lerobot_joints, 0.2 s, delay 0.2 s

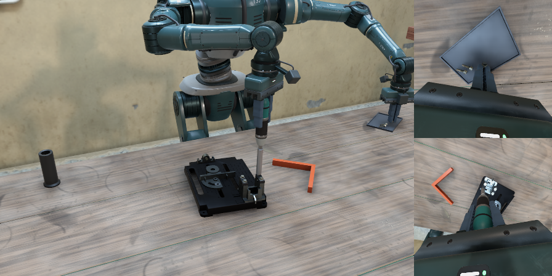R joints 91 25 -84 68 -92 95 13, 575 -158 241, 2 0 -100, 50 -87 1, 30. L joints 28 84 -55 85 -94 63 163, 350 553 27, 0 0 -100, 30 95 0, 4. Torso joints 396. Base. Camera 1364 -634 655, -82 34 -45, 38 92 0
{"right_j1.pos": 90.8, "right_j2.pos": 25.5, "right_j3.pos": -84.0, "right_j4.pos": 68.0, "right_j5.pos": -92.1, "right_j6.pos": 95.5, "right_j7.pos": 12.5, "right_grip.pos": 27, "left_j1.pos": 27.9, "left_j2.pos": 83.7, "left_j3.pos": -54.8, "left_j4.pos": 85.2, "left_j5.pos": -93.8, "left_j6.pos": 62.9, "left_j7.pos": 162.6, "left_grip.pos": 3, "t1.pos": 396.1, "forward.pos": 0.0, "left.pos": 0.0, "turn_left.pos": 0.0}

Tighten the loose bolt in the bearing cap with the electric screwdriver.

{"right_j1.pos": 90.3, "right_j2.pos": 25.4, "right_j3.pos": -84.1, "right_j4.pos": 67.7, "right_j5.pos": -92.2, "right_j6.pos": 95.0, "right_j7.pos": 12.2, "right_grip.pos": 0, "left_j1.pos": 27.9, "left_j2.pos": 83.6, "left_j3.pos": -54.8, "left_j4.pos": 85.2, "left_j5.pos": -93.8, "left_j6.pos": 63.0, "left_j7.pos": 162.6, "left_grip.pos": 0, "t1.pos": 396.0, "forward.pos": 0.0, "left.pos": -0.2, "turn_left.pos": 0.0}
